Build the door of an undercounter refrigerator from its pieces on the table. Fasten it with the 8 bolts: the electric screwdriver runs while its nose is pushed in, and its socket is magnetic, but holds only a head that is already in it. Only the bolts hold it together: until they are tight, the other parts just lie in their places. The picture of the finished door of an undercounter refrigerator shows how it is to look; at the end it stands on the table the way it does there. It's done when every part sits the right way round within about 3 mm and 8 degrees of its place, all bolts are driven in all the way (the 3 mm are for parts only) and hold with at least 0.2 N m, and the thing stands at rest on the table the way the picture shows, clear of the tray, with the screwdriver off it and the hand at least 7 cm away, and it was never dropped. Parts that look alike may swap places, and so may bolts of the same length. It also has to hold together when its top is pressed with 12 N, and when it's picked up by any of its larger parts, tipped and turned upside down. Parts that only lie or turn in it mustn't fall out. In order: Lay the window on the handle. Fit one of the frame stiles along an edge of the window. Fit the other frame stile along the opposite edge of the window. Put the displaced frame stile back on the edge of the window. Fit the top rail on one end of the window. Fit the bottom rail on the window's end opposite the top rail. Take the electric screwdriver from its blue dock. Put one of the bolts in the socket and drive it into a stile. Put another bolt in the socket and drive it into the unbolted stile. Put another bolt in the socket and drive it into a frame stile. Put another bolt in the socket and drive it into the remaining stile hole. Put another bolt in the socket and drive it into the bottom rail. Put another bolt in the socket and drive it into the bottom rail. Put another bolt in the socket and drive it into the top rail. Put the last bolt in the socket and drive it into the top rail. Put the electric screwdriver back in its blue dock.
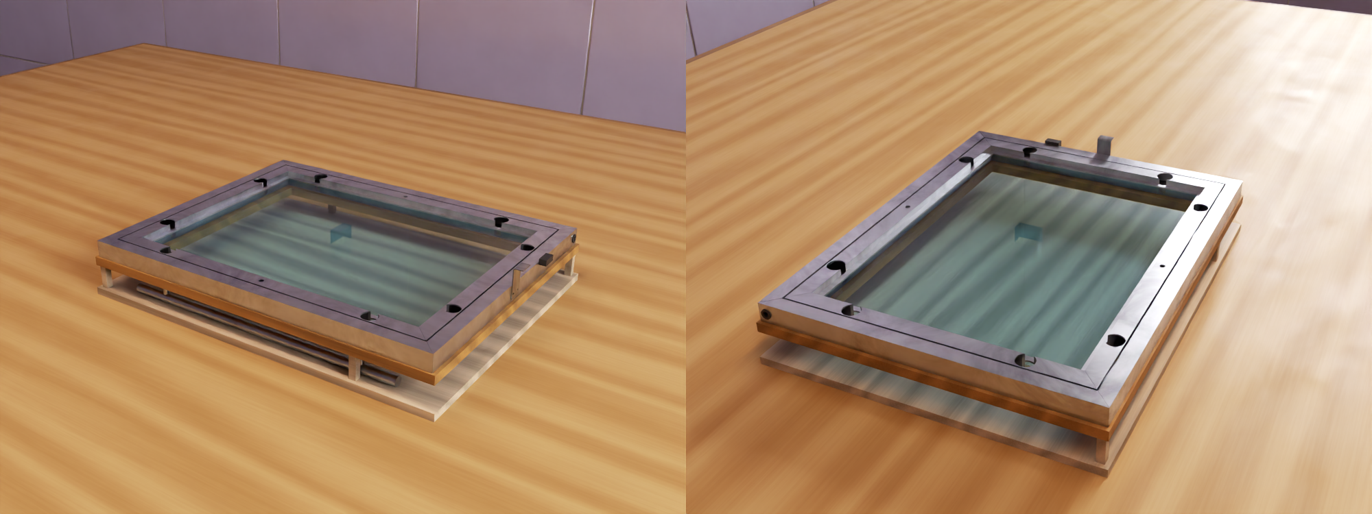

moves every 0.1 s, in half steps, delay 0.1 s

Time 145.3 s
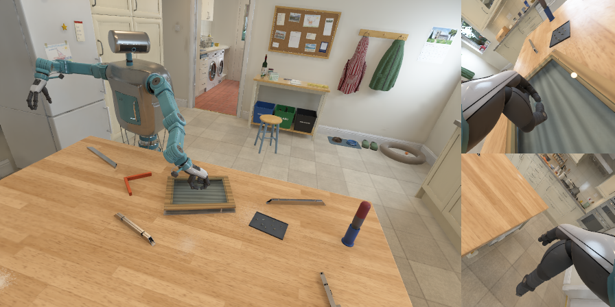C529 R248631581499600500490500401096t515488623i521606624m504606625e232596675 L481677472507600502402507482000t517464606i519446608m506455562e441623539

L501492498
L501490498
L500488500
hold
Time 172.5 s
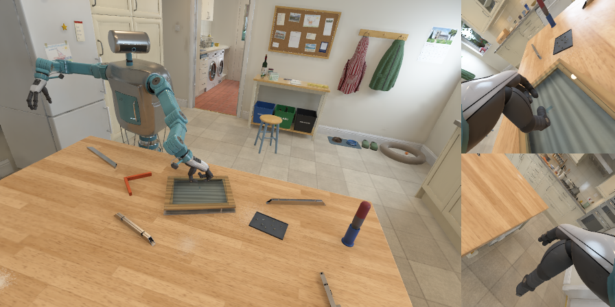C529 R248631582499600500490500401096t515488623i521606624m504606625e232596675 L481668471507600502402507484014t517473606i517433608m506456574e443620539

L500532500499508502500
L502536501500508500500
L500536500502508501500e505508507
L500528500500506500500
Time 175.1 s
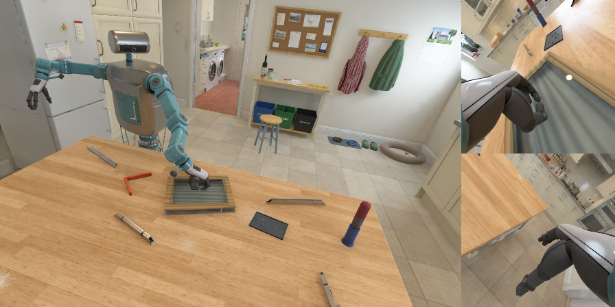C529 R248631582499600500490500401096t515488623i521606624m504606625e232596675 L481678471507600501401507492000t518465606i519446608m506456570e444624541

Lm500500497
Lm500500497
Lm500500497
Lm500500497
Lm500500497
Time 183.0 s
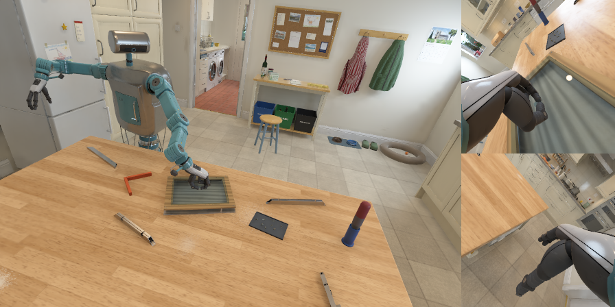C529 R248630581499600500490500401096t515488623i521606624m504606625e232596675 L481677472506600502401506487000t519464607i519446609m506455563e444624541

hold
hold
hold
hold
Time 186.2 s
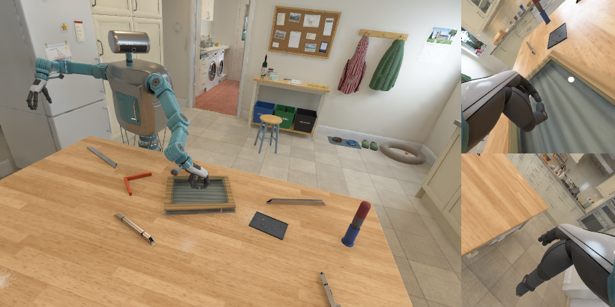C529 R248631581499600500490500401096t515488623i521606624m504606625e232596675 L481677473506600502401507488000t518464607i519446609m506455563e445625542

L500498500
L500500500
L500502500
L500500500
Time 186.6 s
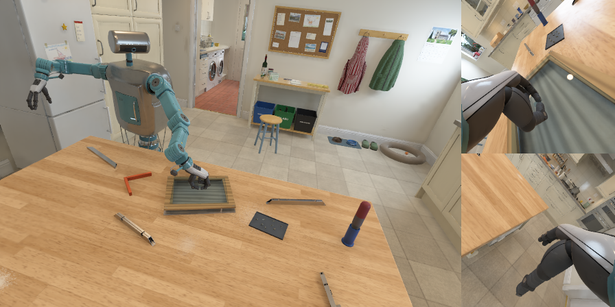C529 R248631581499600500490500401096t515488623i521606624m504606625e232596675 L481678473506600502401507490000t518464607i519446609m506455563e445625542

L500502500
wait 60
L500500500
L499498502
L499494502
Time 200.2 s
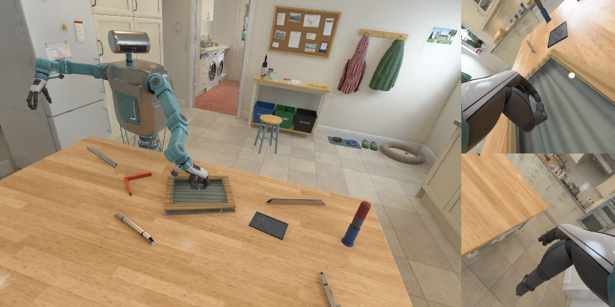C529 R248631582499600500490500401096t515488623i521606624m504606625e232596675 L481678473506600502401506486000t518464607i519446609m506455563e444624541

L500490500
L499486502i503514489
hold
L502486501
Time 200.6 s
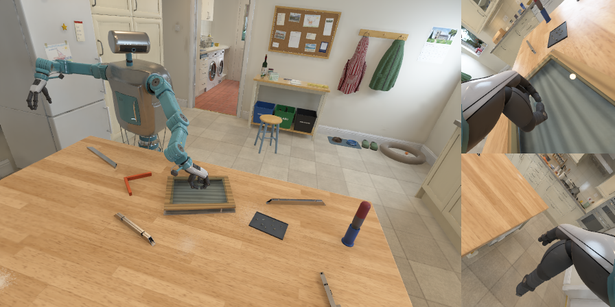C529 R248630581499600500490500401096t515488623i521606624m504606625e232596675 L480677473506600502401506486000t518464607i519446609m506455563e444624542

hold
hold
L500494500
L497498500
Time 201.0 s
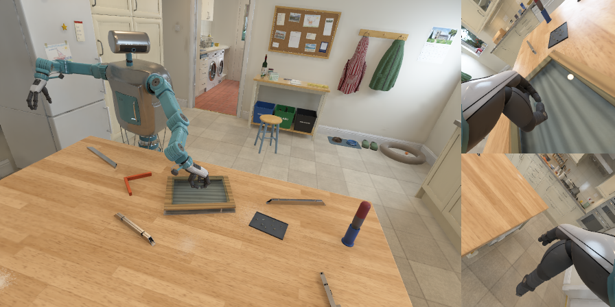C529 R248630581499600500490500401096t515488623i521606624m504606625e232596675 L481676473506600502401506486000t518464607i519446609m506455563e444624542

L497500500
L499502502
L502502501
L499502502
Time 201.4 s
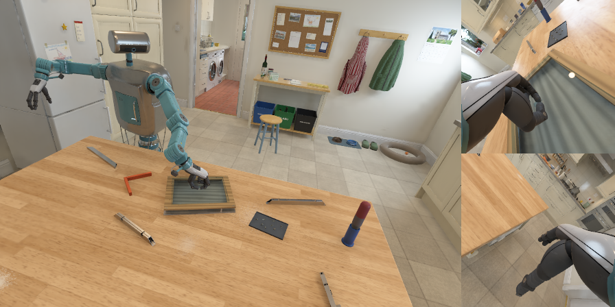C529 R248630582499600500490500401096t515488623i521606624m504606625e232596675 L481678473506600502401506486000t518464607i519446609m507455563e444624542

hold
L499504502
hold
Li503514490
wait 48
Lt501486492
hold
hold
hold
hold
hold
hold
hold
L500502500
L500500500
L500496500
L500492500
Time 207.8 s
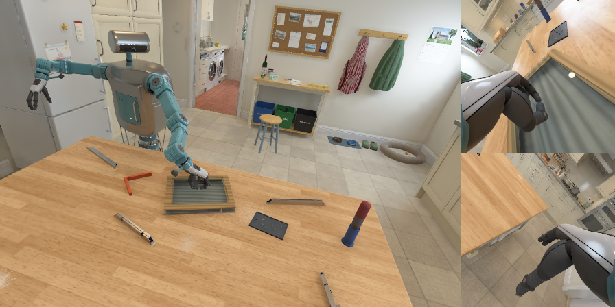C529 R248631582499600500490500401096t515488623i521606624m504606625e232596675 L481678473506600502401506486000t518465606i519446608m506455563e444625542

L500490500
L500486500
L502484501i503514489
L503486500498502499500
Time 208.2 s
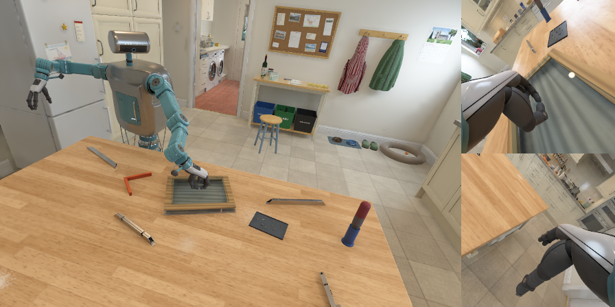C529 R248630581499600500490500401096t515488623i521606624m504606625e232596675 L480677473506600502401506486000t518465607i519447609m506455563e445624542

Lt501485491
L498492499500504500500
L500494500
L500498500
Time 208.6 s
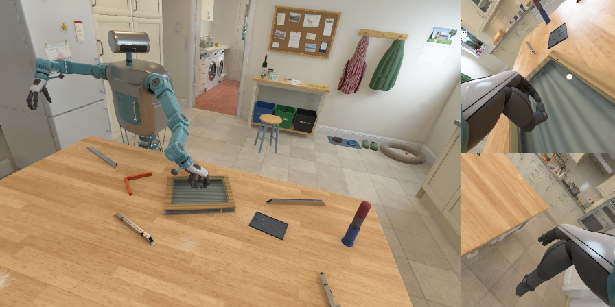C529 R248630581499600500490500401096t515488623i521606624m504606625e232596675 L481677473506600502401506488000t518465607i519446609m507455563e445625542

L500500500
L497502500
L500502500
L500502500
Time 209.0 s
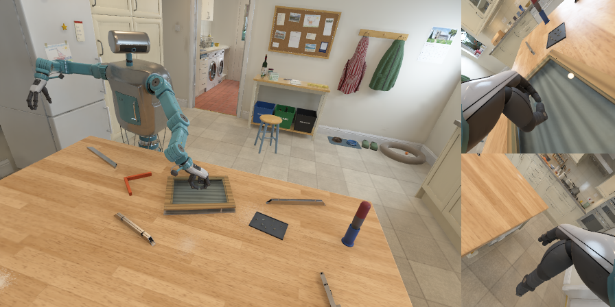C529 R248630582499600500490500401096t515488623i521606624m504606625e232596675 L481678473506600502401506488000t518465607i519446609m507455563e445625542

hold
hold
hold
hold
hold
hold
hold
hold
L500502500
hold
Lt501485491
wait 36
Li503514490
hold
hold
hold
hold
hold
Lt500485491
hold
hold
hold
hold
hold
hold
L500508500t500492496i501508495
L500506500t500499500i500501500
Lt500501500i500499500
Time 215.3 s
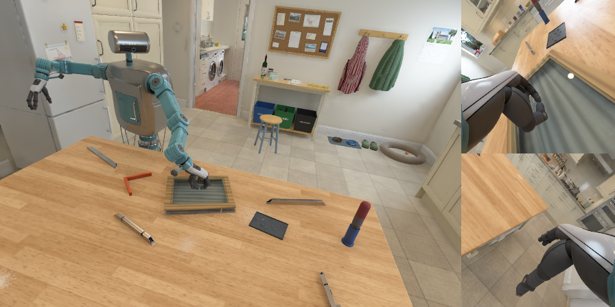C529 R247631582499600500490500401096t515488623i521606624m504606625e232596675 L481678473506600501401506488000t518465606i519446608m507455563e444625542

Lt500502500i500498500
Lt500503500i500497500
Lt500503501i500497500
L500500500t500508501i499489500m500501504
L499498502t499511501i498486500m500502507
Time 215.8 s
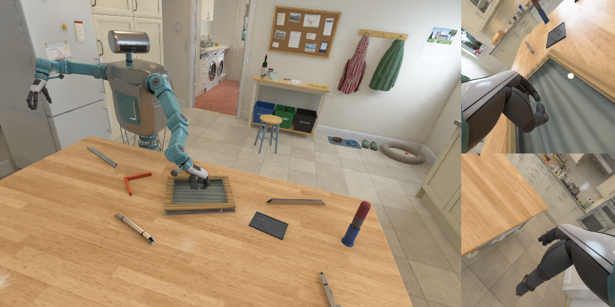C529 R248631582499600500490500401096t515488623i521606624m504606625e232596675 L481678473506600502401506488005t518468606i519441608m507455564e444625542

L500490500t499511500i498490499m500502508
L501478498t499508500i499497500m500500506
L501466498t500501500i500501500m500499505
L500460500t500495500
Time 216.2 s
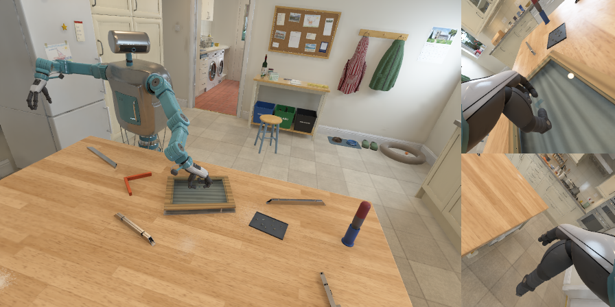C529 R248631582499600500490500401096t515488623i521606624m504606625e232596675 L481674473506600502401506488020t517479607i517432608m507457572e446624542

L498464499i500501500
L500472500
L500480500t500498500
hold
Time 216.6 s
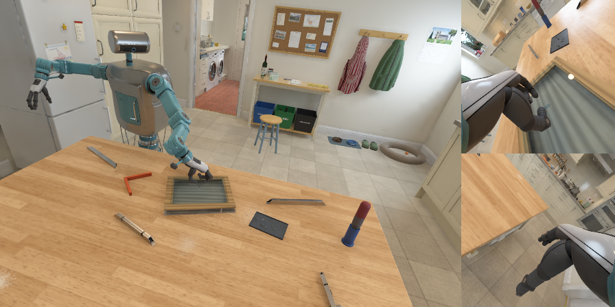C529 R248631582499600500490500401096t515488623i521606624m504606625e232596675 L481668473506600502401506488014t517474606i517433608m507456574e447622542

hold
hold
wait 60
E495504
E474521
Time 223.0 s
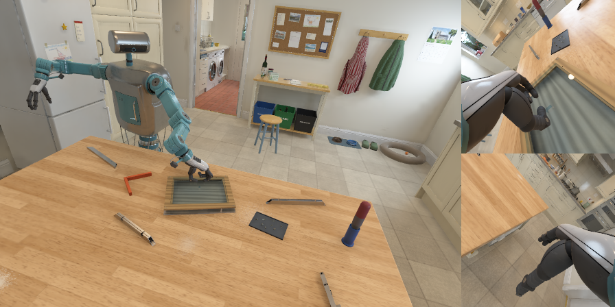C529 R248631582499600500490500401096t515488623i521606624m504606625e232596675 L481667473506600502401506488013t517473607i517433608m507456574e447622542

E443545
E414567
E402577
E411570
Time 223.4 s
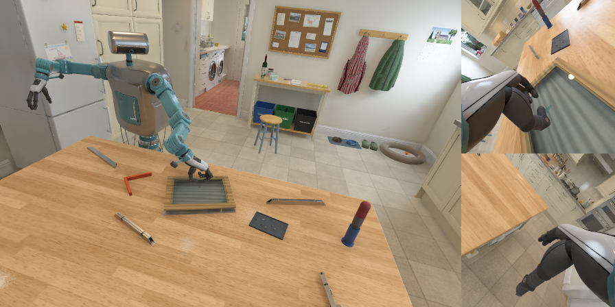C529 R248631582499600500490500401096t515488623i521606624m504606625e232596675 L481667473506600502401506488013t517473607i517433608m507456574e447622542

E440547
hold
hold
hold
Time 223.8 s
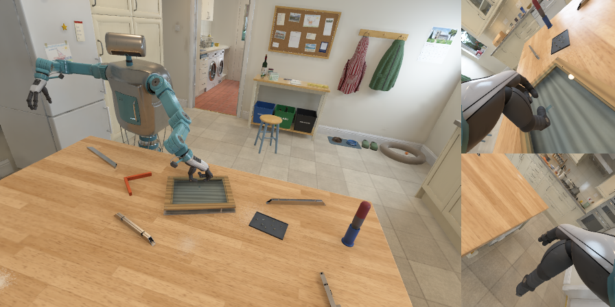C529 R248631582499600500490500401096t515488623i521606624m504606625e232596675 L481667473506600502401506488013t517473607i517433608m507456574e447622542

hold
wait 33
Lt500502500i500498500
L493500503500504500500t499508501i499493500
L485502506500508500500t499509501i499492500
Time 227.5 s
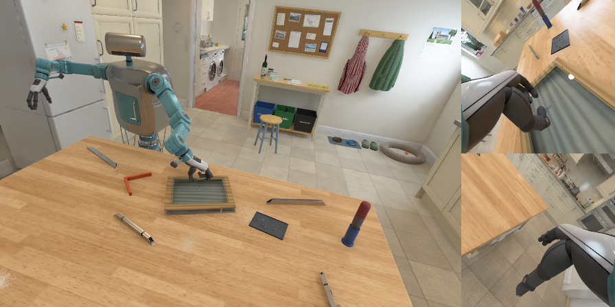C529 R248631582499600500490500401096t515488623i521606624m504606625e232596675 L480667473506600502401506489017t517475607i517431608m507456574e448623543

L471502513500514500500
L456502521500522500500t500503499
L442504529502530500500
L431504535502534500500e541514547
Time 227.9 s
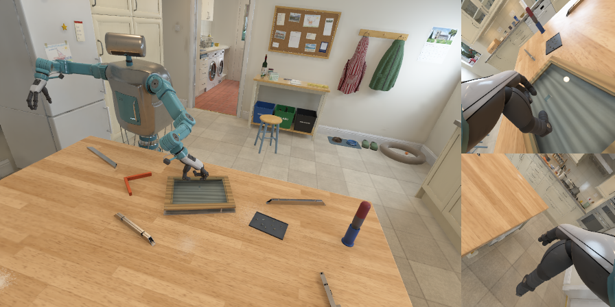C529 R248631582499600500490500401096t515488623i521606624m504606625e232596675 L471668477507600501400507505026t516482607i516425608m507456574e454628550

L425506538502536502500
L425508538502538502500
L425508536502538502500
L425506534502536502500
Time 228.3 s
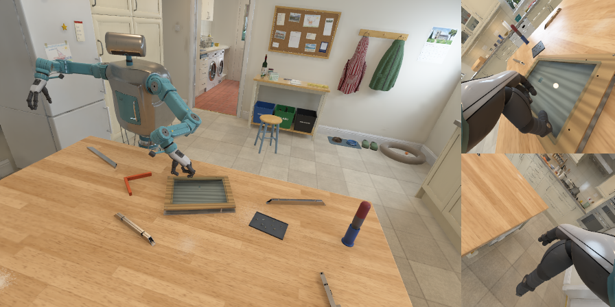C529 R248631582499600500490500401096t515488623i521606624m504606625e232596675 L456669485507600499405506531026t516482606i516425608m506456574e461630559

L423506536502536502500
L423508536502538500500
L423506534502538500500e510502516
L425504534502538502500
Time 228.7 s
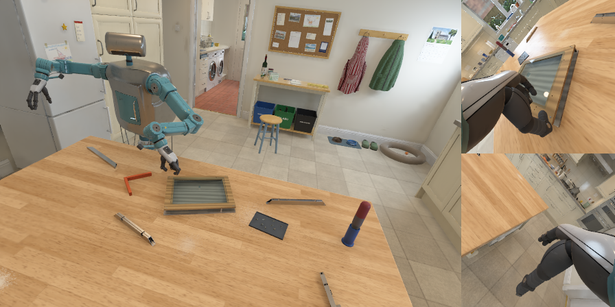C529 R248630582499600500490500401096t515488623i521606624m504606625e232596675 L439671493506600498417506556026t516482606i516425608m506456574e463632564

L425504536502538502500
L425508538504538503500
L423508536502536502500
L423508536502536502500
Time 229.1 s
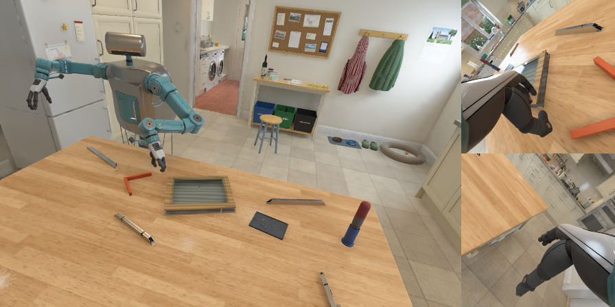C529 R248631582499600500490500401096t515488623i521606624m504606625e232596675 L423672501505600498436505577026t516482606i516425608m506456574e463633566

L423506536502538500500e495506495
L423504534502538500500
L421502534502538502500
L421502535502538502500
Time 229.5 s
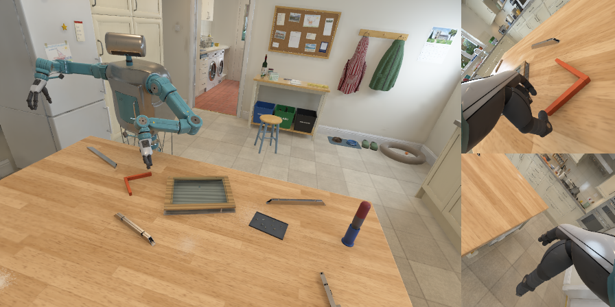C529 R248630582499600500490500401096t515488623i521606624m504606625e232596675 L405673509504600498463504593026t516482606i516425608m506456574e461636564

L423504538502538502500
L423506536502536502500
L423506534502536502500
L423506534500538500500
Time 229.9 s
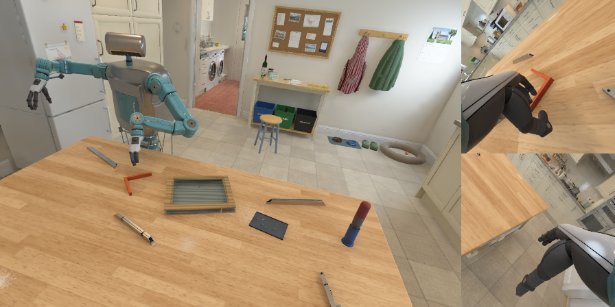C529 R248631582499600500490500401096t515488623i521606624m504606625e232596675 L391674516503600498485503599026t516482606i516425608m506456574e455640562

L423508536500538500500e472516487
L425508536502538502500
L425506536502538502500
L425504536502538502500
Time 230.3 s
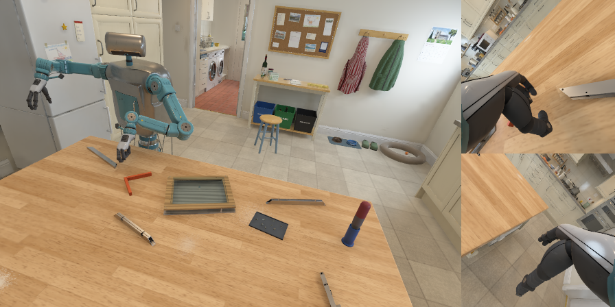C529 R248631582499600500490500401096t515488623i521606624m504606625e232596675 L375676523502600497514502599026t516482606i516425608m507456574e448644560

L425504534502538500500
L425506534502536500500
L427508536502536502500
L429508537502538502500
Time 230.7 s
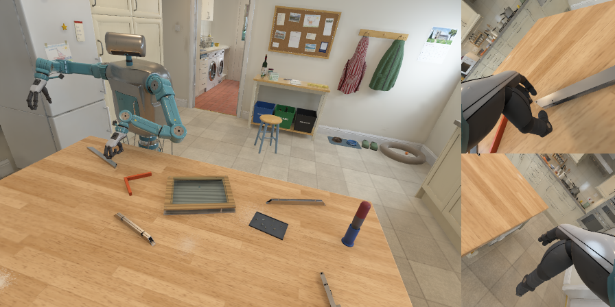C529 R248631582499600500490500401096t515488623i521606624m504606625e232596675 L359677531501600498540501592026t516482606i516425608m506456574e439649558

L436508534502536502500
L440504529502530502500
L454502521500522502500
L469502515500516500500
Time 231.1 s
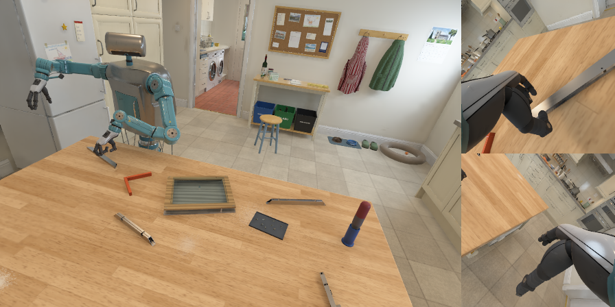C529 R248631582499600500490500401096t515488623i521606624m504606625e232596675 L347678537500600498559501581026t516482606i516425608m507456574e431651557

L485502508
hold
hold
hold
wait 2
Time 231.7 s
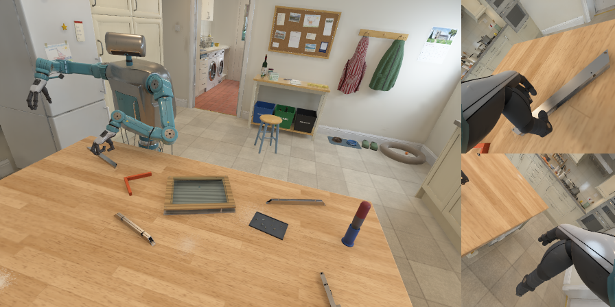C529 R248631582499600500490500401096t515488623i521606624m504606625e232596675 L345678538500600499562501579026t516482606i516425608m506456574e429652557

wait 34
L500504502
L500510502
L500520502500502500500
L500526502e510500504
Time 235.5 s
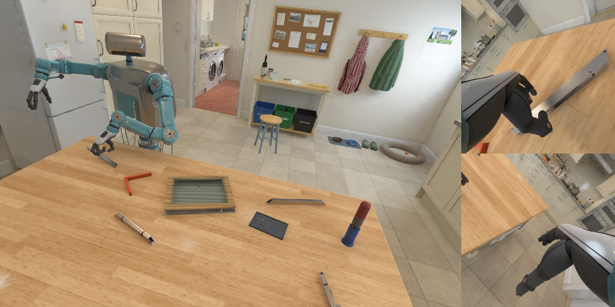C529 R248631582499600500490500401096t515488623i521606624m504606625e232596675 L345680538500600499562501578026t516482606i516425608m507456574e430652558

L500530502
L498530502
L498526502
L500518502
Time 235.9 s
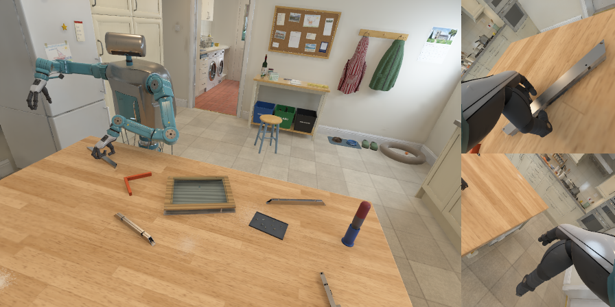C529 R248631582499600500490500401096t515488623i521606624m504606625e232596675 L344687539500600499562501578026t516482606i516425608m507456574e431653559

L500512500
L500506500
hold
hold
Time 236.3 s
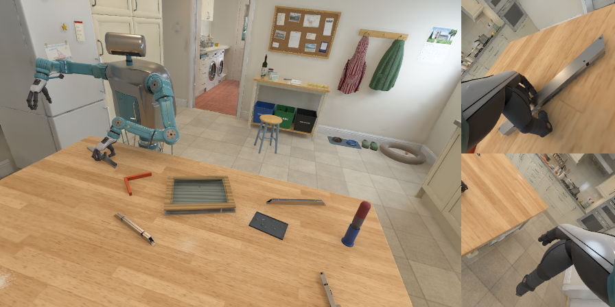C529 R248631582499600500490500401096t515488623i521606624m504606625e232596675 L345688539500600498562501578026t516482606i516425608m506456574e431653560

Lt500496500i500505500
Li501505500
Li501505500
Lt501497500i501505500
Li501505500
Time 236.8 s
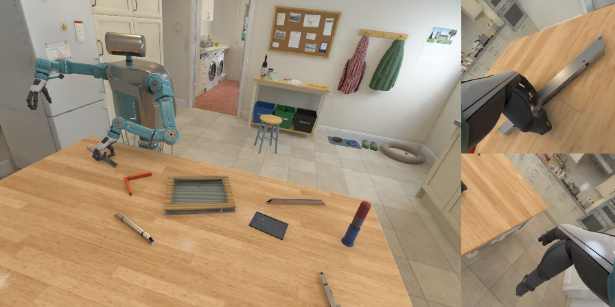C529 R248631582499600500490500401096t515488623i521606624m504606625e232596675 L345688539500600498562501578020t516478606i517430608m506456574e431653560

Li500505500
Lt500497500i499500500
Lt500496500
Lt500496500i500498500
